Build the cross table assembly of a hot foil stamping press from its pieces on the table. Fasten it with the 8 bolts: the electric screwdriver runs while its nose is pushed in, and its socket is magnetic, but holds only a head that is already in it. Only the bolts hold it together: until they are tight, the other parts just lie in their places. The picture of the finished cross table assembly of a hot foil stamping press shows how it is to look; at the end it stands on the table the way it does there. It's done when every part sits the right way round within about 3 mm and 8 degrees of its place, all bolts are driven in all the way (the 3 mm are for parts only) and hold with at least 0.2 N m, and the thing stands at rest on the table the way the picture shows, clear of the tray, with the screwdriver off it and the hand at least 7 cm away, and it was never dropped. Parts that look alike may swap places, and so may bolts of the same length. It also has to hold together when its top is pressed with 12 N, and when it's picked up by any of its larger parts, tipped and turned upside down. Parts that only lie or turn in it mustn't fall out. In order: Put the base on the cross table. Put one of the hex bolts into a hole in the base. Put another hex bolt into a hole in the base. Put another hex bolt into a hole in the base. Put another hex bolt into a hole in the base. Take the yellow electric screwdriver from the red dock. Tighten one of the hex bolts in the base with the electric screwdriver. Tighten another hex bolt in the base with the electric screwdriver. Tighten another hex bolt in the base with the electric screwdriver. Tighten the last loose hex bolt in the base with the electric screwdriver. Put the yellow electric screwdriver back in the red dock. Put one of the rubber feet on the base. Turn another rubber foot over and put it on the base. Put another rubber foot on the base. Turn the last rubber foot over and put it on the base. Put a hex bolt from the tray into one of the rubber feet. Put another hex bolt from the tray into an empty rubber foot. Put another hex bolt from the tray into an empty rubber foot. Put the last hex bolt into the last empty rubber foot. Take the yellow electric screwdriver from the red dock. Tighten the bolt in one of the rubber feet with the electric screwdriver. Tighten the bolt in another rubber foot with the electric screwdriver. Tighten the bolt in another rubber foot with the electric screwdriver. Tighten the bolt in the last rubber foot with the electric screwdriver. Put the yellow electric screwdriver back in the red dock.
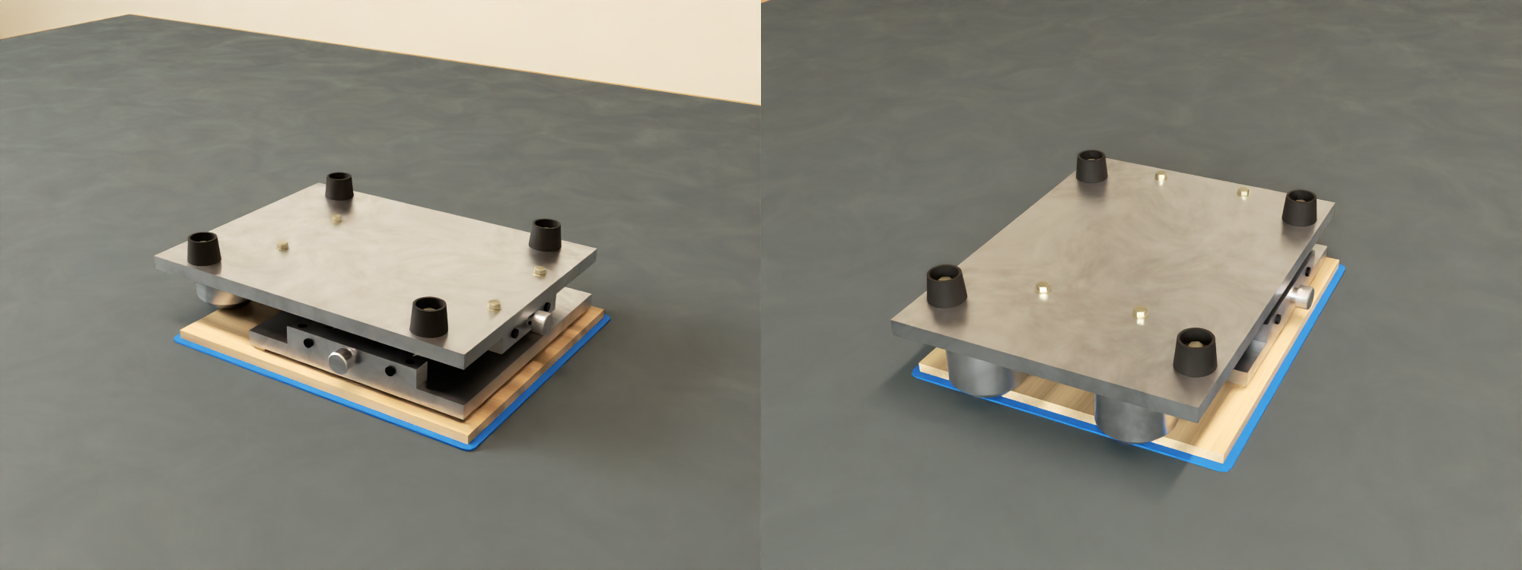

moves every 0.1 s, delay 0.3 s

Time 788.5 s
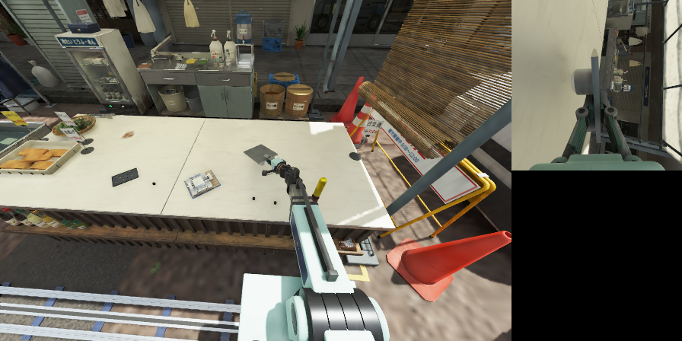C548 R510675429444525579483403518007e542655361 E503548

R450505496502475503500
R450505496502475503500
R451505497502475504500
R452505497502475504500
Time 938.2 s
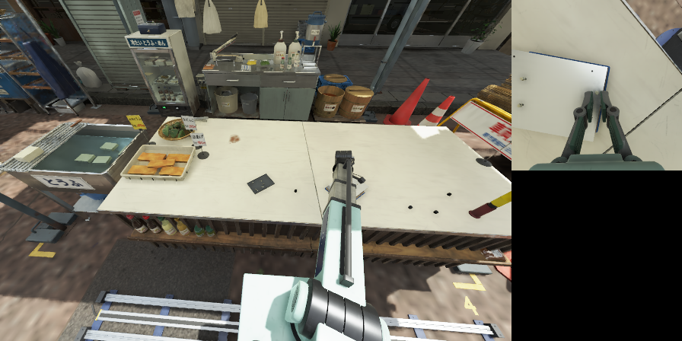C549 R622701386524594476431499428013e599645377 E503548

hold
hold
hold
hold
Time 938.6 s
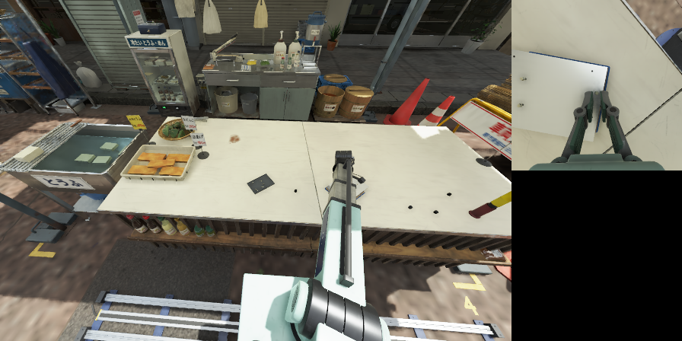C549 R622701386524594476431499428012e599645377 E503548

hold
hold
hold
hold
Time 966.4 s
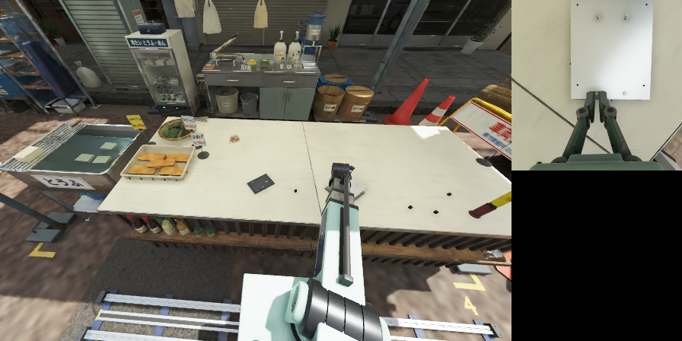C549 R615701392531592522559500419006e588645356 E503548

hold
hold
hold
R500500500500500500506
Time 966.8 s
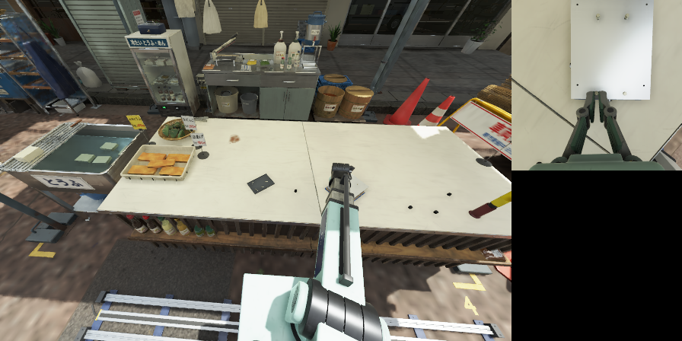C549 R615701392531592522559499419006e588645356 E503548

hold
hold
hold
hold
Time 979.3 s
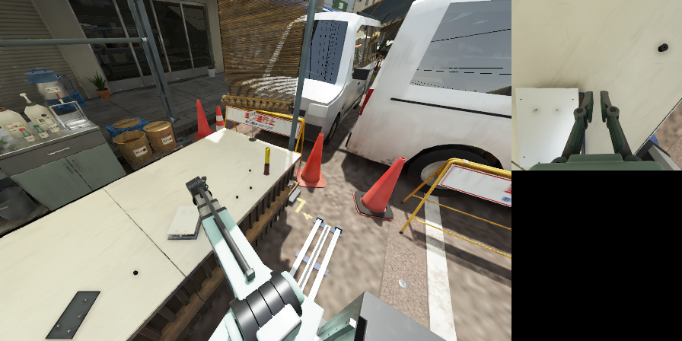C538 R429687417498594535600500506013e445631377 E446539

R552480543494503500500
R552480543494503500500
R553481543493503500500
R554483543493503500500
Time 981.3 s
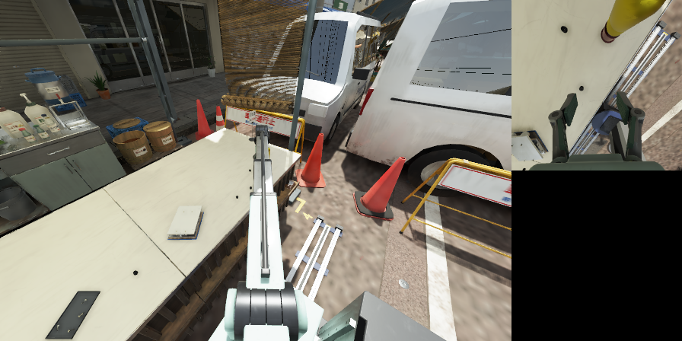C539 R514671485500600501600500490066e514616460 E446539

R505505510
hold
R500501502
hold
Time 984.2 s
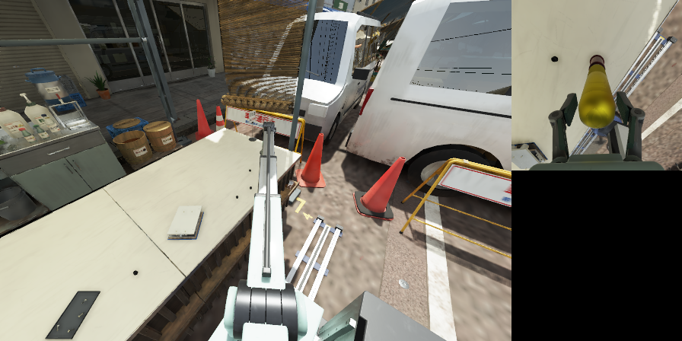C539 R521675504500600499599500489066e520620479 E446539

R501501507
hold
R500500502500500500460
R500500500500500500460
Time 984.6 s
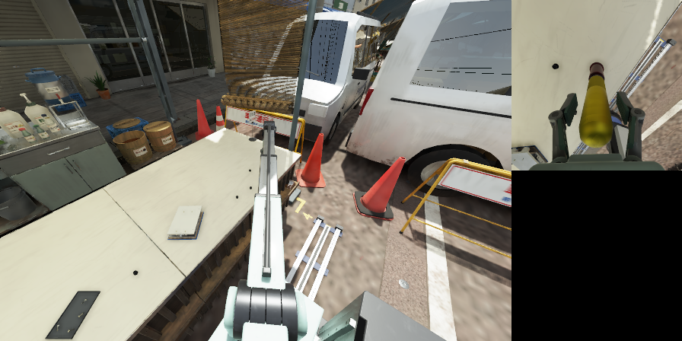C539 R522676508500600499599500489066e521620483 E446539

R500500500500500500460
R500500500500500500460
R500500500500500500463
hold
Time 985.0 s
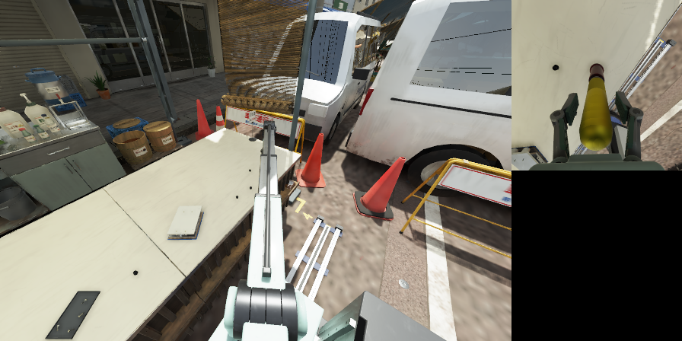C539 R522676508500600499599500489037e521620483 E446539

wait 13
R500497500
R500493500
R500484500
R500472500
R500462500
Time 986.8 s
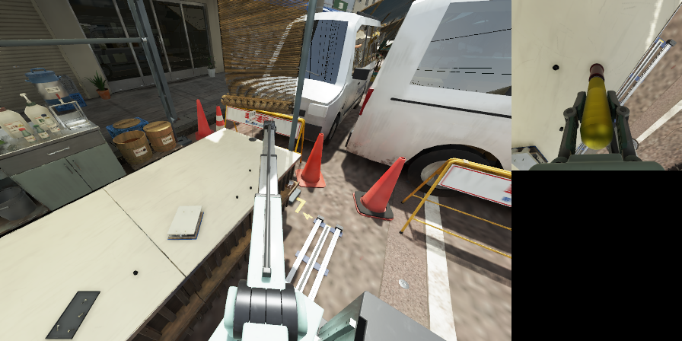C539 R522675508500600499599500489035e521620483 E446539

R500458501
R500456501
R500455500
R497456496
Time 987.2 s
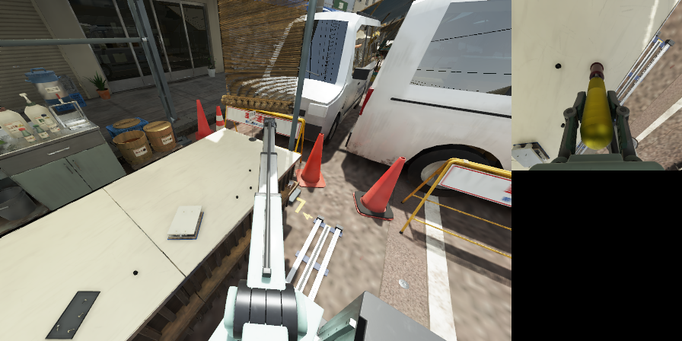C538 R520660508500600499599500489035e519606483 E446539

R492457490
R482464478500499500500
R471471466
R462480455500498500500
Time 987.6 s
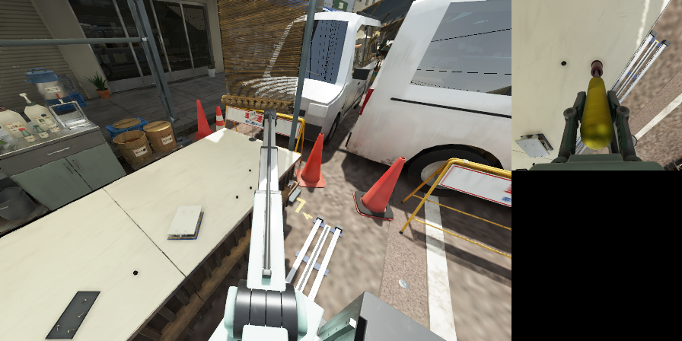C538 R519646507500600499599500489035e518593483 E446539

R458487449500498500500
R455491445500498500500
R453495444500498500500
R452498444500498500500
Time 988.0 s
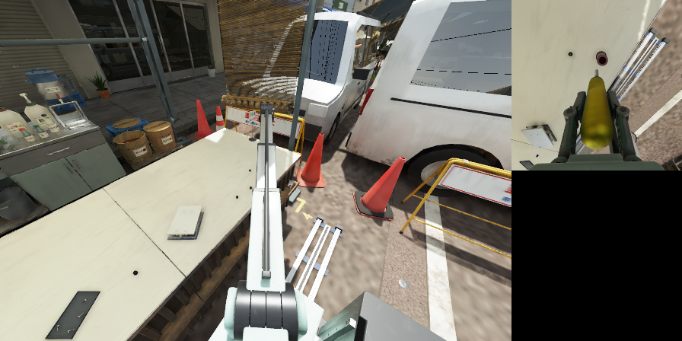C538 R510639497500600499600500491035e509587471 E446539

R452500444
R453501444499498500500
R453500444499498500500
R453500444
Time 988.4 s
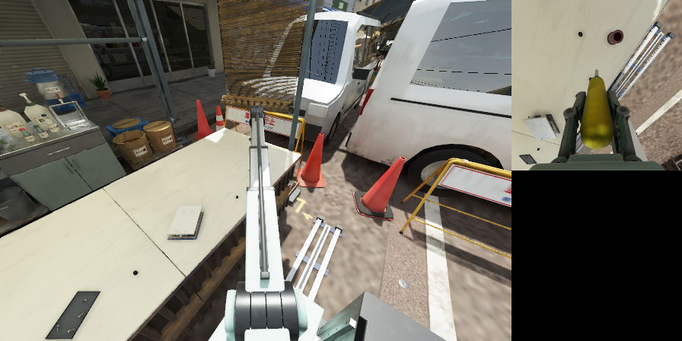C538 R494638478500600499600500493035e495587453 E446539

R453501444500498500500
R453502445500498501500
R452502446500497501500
R452502446
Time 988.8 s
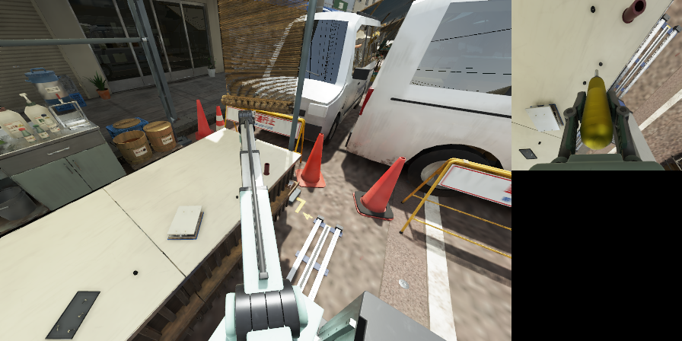C538 R479639460500600499600499495035e483588436 E446539

R452502446500498500500
R452502447500498500500
R453503448
R453504448499498500500
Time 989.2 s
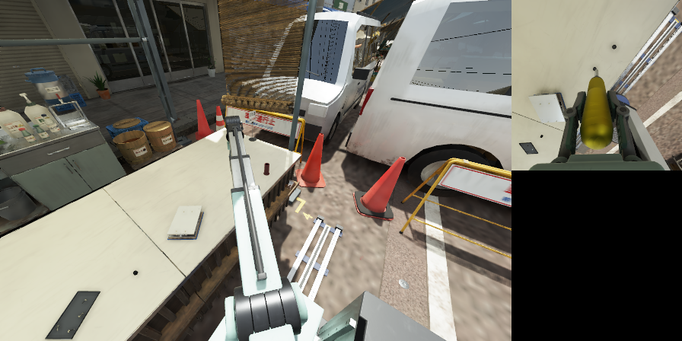C538 R466639445500600499600500497035e470589420 E446539

R454505445499498500500
R454506444
R455505443500498501500
R454505443500498501500
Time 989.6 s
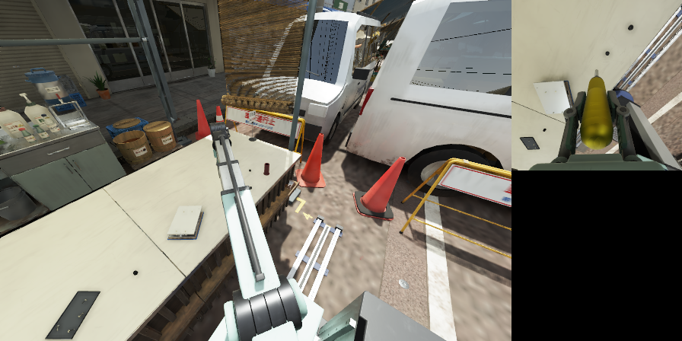C538 R449641427501600499600499500035e457591404 E446539

R454505443500497501500
R453506443
R452508443499498500500
R452509444499498500500
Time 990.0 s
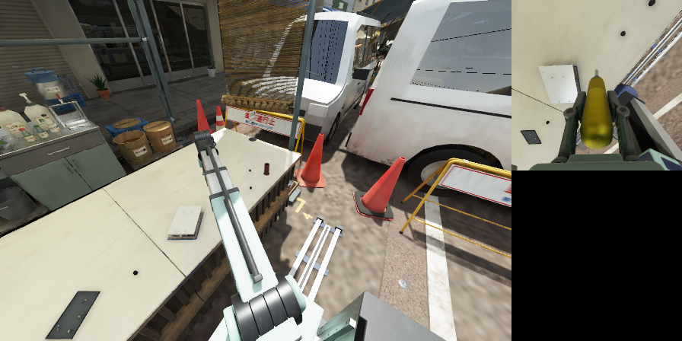C538 R436643411500600499600500501035e446593387 E446539

R452510446
R454512447500498500500
R457514448500498501500
R463517454500498501500
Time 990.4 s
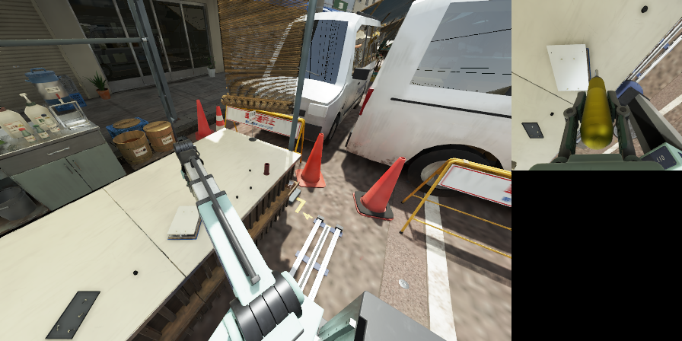C538 R421646393501600499600499504035e434596372 E446539

R471520462
R481518475
R489513486
R495508494
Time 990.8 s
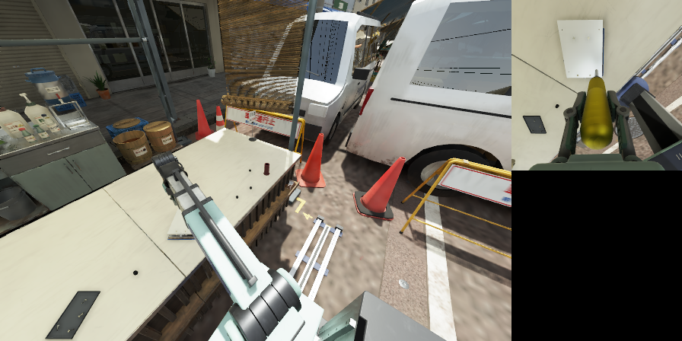C538 R408651378500600499600500506035e424600359 E446539

hold
hold
hold
hold
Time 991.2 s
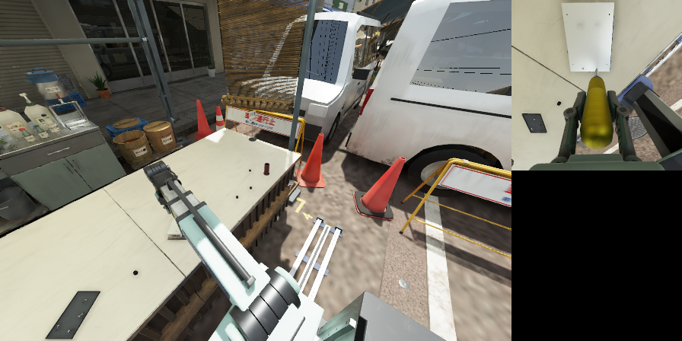C538 R404655373500600499600500506035e422604356 E446539

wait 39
R500500501
R501501502
R501503503
R501503504
R501504504500499500500
R500505504
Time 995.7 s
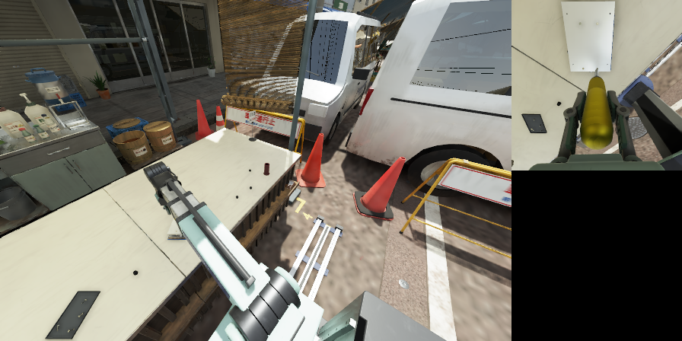C538 R404656373500600499600500506035e422604356 E446539

R501506502
R501506501
R501506500
R500507500
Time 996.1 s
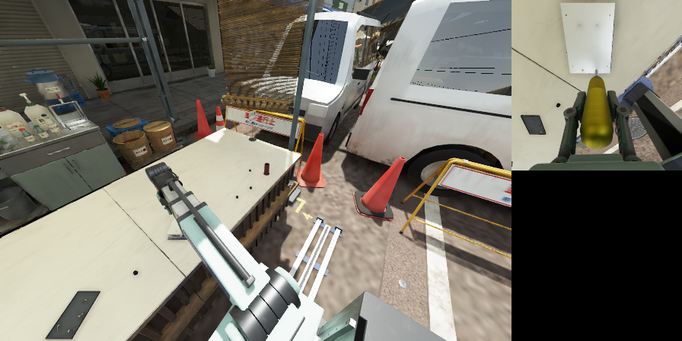C538 R405658374500600499600500507035e422606357 E446539

R500507500
R500507500
hold
R499507501
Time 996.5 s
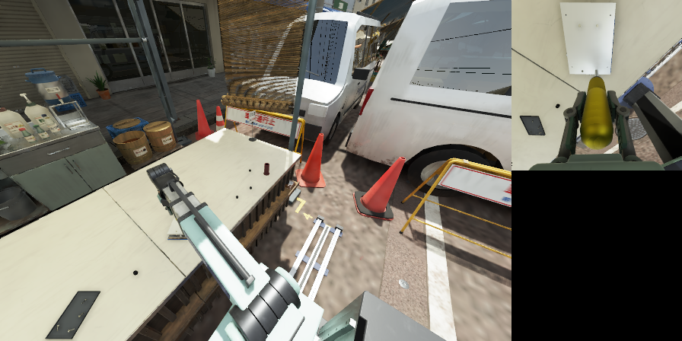C539 R407665375500600499600500507035e425613358 E446539

hold
hold
R499508500
R498508501
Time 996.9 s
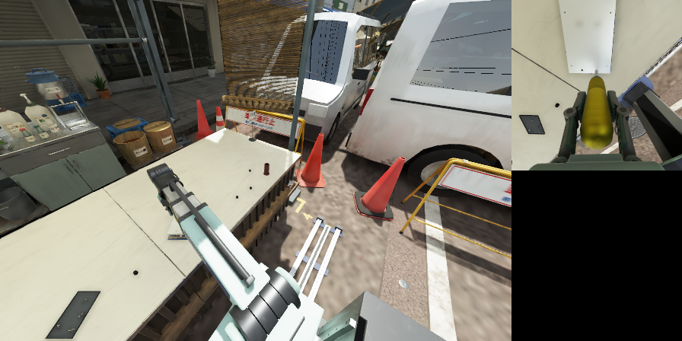C539 R407665375500600498600500507035e425613358 E446539

hold
R500500501500500500500
R501500499500500499500
hold
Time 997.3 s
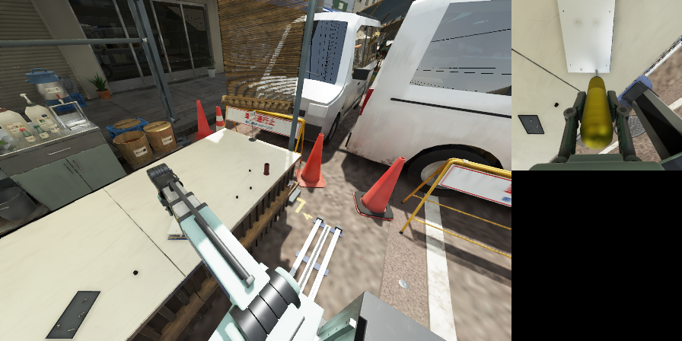C539 R407665375499600498600501507035e425613359 E446539

hold
hold
hold
hold
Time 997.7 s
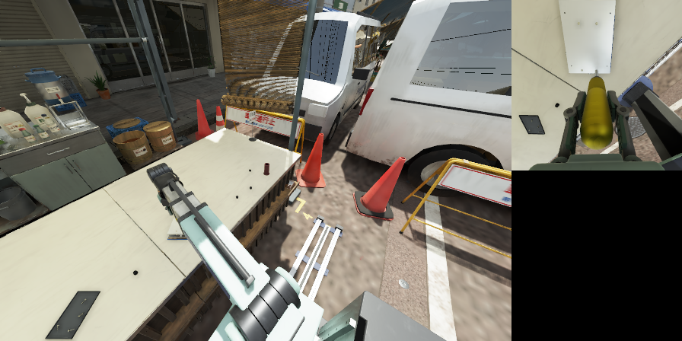C539 R407665374499600497600501507035e425612358 E446539

hold
R499502501
hold
hold
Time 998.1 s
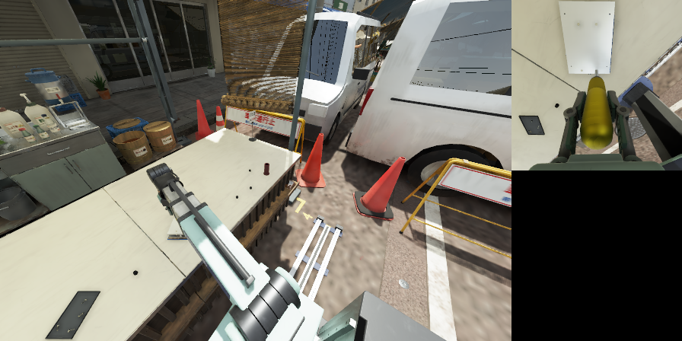C539 R407665374500600497600500507035e425612358 E446539

hold
hold
hold
hold
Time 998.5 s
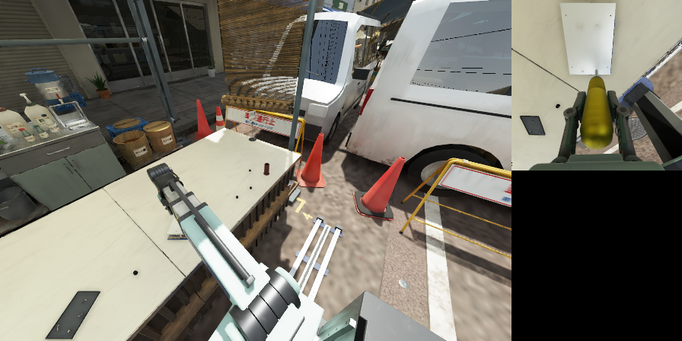C539 R407665375500600498600500507035e425612358 E446539

R501501501501501500500
R502500500
R501499499
R500499500
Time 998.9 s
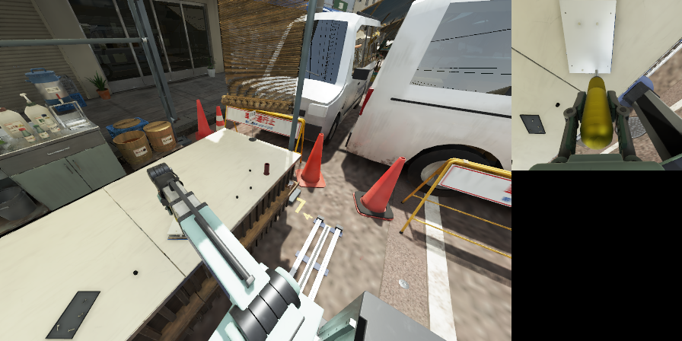C539 R407665375499600498600501507035e425612358 E446539

R500499501
hold
R501499501
hold
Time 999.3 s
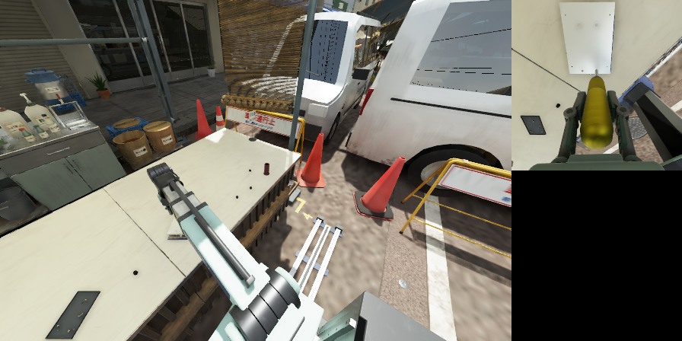C539 R407664375500600498600500506035e425612358 E446539

hold
hold
hold
hold
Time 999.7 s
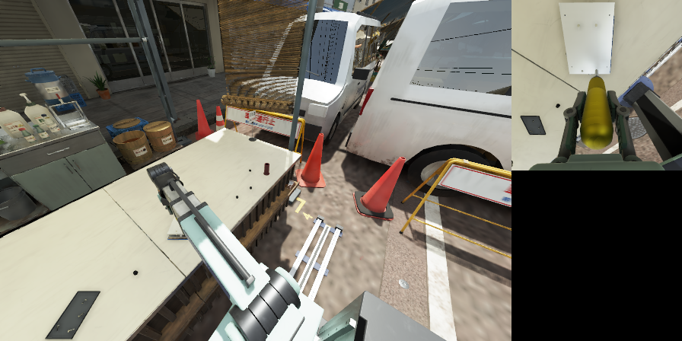C538 R405658375500600498600500506035e423606358 E446539

hold
hold
hold
hold
hold
